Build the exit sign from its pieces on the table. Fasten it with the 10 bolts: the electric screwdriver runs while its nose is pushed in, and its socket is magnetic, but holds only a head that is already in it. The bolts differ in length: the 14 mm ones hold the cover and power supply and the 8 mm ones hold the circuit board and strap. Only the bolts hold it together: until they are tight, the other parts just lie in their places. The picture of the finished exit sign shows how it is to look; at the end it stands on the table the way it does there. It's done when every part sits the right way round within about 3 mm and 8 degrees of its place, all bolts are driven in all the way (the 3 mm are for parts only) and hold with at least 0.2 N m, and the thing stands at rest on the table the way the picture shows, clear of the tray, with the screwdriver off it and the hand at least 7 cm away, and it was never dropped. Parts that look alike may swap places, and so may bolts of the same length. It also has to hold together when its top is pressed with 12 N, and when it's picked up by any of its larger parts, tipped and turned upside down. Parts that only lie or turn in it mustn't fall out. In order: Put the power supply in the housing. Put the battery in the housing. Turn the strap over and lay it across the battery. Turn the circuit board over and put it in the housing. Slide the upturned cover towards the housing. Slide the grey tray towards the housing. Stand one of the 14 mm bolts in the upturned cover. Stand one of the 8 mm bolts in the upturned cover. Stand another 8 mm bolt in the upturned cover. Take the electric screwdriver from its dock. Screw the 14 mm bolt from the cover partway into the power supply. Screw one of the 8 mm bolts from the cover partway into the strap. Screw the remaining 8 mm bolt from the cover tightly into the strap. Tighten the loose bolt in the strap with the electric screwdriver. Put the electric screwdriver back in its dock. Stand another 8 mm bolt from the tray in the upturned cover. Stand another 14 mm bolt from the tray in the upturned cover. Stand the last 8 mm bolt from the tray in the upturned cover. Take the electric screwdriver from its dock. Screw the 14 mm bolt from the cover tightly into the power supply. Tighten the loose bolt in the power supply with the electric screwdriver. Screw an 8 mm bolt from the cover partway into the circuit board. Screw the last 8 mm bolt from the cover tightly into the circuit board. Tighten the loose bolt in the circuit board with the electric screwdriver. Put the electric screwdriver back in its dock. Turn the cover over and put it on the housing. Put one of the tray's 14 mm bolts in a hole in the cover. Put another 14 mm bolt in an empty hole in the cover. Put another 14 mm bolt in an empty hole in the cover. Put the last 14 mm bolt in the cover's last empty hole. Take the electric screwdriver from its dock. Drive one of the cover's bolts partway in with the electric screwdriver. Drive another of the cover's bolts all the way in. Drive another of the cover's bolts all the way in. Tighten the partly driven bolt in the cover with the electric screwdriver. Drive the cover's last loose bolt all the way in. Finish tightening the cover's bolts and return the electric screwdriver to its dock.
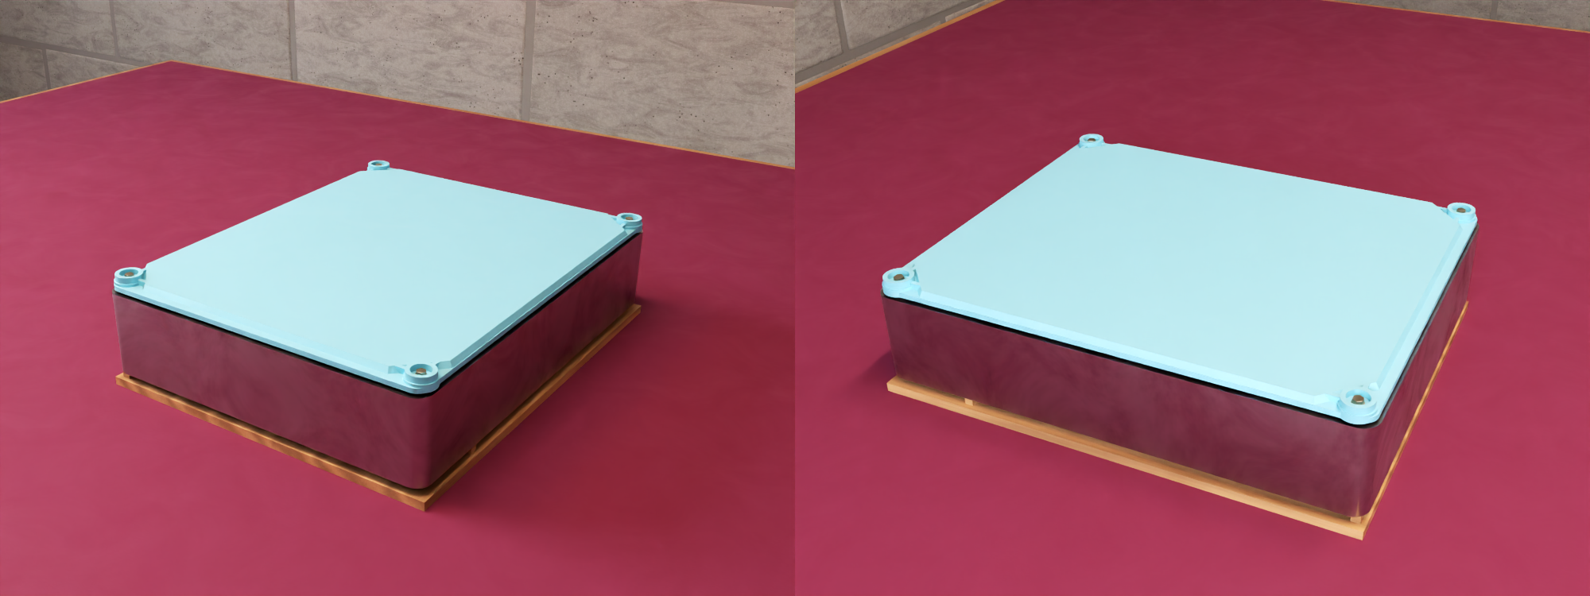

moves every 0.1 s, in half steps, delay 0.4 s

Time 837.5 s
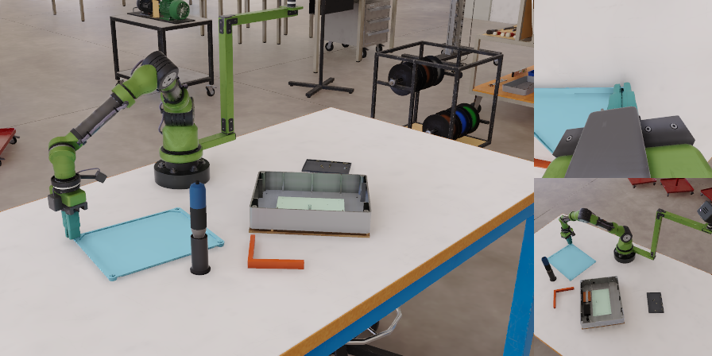C523 R382699620500600501429499570005e437602658

hold
hold
R500500500500500500514
R500500500500500500508
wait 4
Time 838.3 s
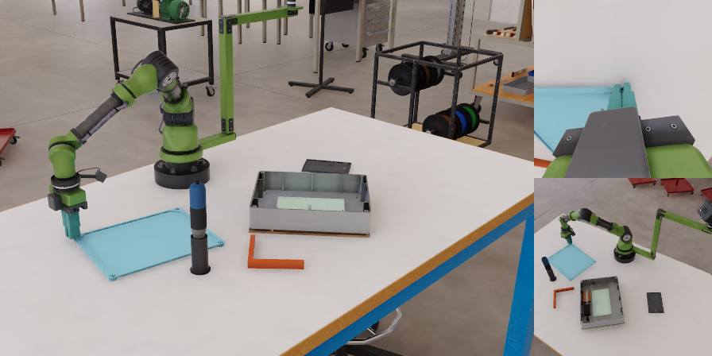C523 R382699620500600501429499570011e437602658

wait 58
R500490500
R501476498500500500503
R500454498
R498436500
